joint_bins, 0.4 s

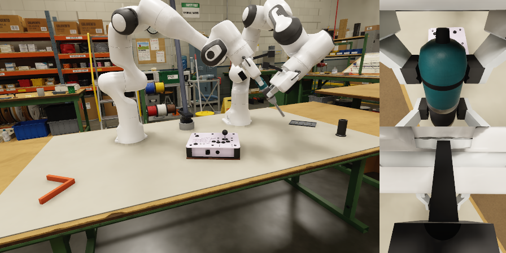R joints 7 21 42 113 -12 18 -6, 530 165 1082, 28 50 -82, 87 -49 0, 34. L joints -47 15 55 119 30 73 -126, 549 198 1036, -35 -61 -71, -87 50 0, 34. Camera 1278 -384 1172, -91 29 -29, 32 95 -5

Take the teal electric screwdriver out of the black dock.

128 128 128 128 128 128 128 0 128 128 128 128 128 128 129 171
